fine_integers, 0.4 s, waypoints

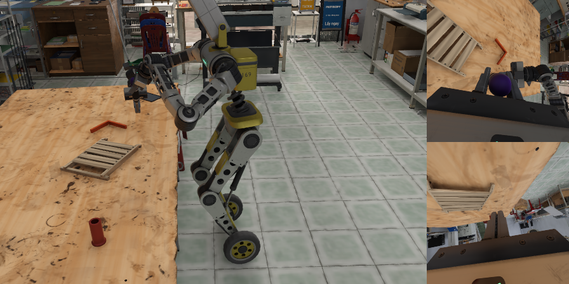R 448 -15 910, 0 78 -62, -100 0 0, 2. L 458 82 1061, 46 -55 -70, -26 -84 49, 32. Base. Camera 433 1784 1664, -17 -87 -47, -98 20 -2
44775,-1489,90953,-16841,16855,8143,211,45766,8232,106075,24631,-1544,7247,3153,0,0,0

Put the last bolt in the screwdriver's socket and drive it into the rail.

44709,-1554,91122,-16792,16782,8176,1631,45732,8126,106037,24570,-1523,7241,34,-1,0,0
